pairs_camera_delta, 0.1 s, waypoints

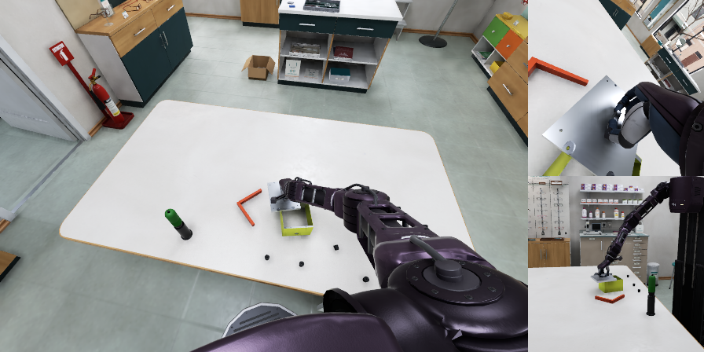R 80 78 895, 1 59 81, -18 -80 58, 6, tips 15 25 91, 15 51 92, 5 38 53, -8 36 47, -18 35 43. Base. Head -18 54. Camera 1635, 0 -59 -81

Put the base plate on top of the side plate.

position x=+0 y=+0 z=-2 rotation rx=+0.3 ry=+0.0 rz=-0.3 grip=-6 thumb thumb_x=+1 thumb_y=+17 thumb_z=-10 index index_x=+4 index_y=-16 index_z=-11 middle middle_x=+0 middle_y=+0 middle_z=+0 ring ring_x=+0 ring_y=+0 ring_z=+0 little little_x=+0 little_y=+0 little_z=+0 | base forward=-16 left=-26 turn_left=-1.0
